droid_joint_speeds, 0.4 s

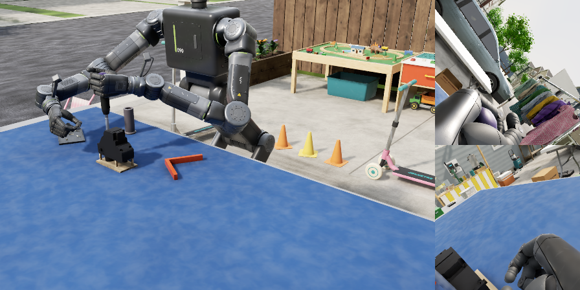R joints 55 19 -42 50 110 -65 -10, 579 -42 863, -44 77 -45, 87 50 0, 0, tips 18 37 106, 19 57 108, 6 44 74, -10 40 66, -21 39 60. L joints 35 24 -45 111 -22 -27 147, 543 -14 1053, 38 -91 13, -91 -39 -10, 0, tips 37 -63 103, 19 -34 72, 5 -33 71, -9 -30 67, -22 -31 61. Torso joints 271. Base. Camera 1397 1328 1423, -69 -62 -38, -66 75 0

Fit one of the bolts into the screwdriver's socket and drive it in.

[0.00, -0.01, 0.00, -0.01, 0.00, 0.00, -0.01, 1.00, 0.000, 0.000, 0.000, 0.000, 0.000, 0.000, 0.000, 0.000, 0.000, 0.000, 0.000, 0.000, 0.000, 0.000, 0.000, -0.07, -0.03, 0.03, -0.05, -0.06, 0.08, 0.00, 1.00, 0.000, 0.000, 0.000, 0.000, 0.000, 0.000, 0.000, 0.000, 0.000, 0.000, 0.000, 0.000, 0.000, 0.000, 0.000, 0.000, 0.000, 0.000, 0.000]
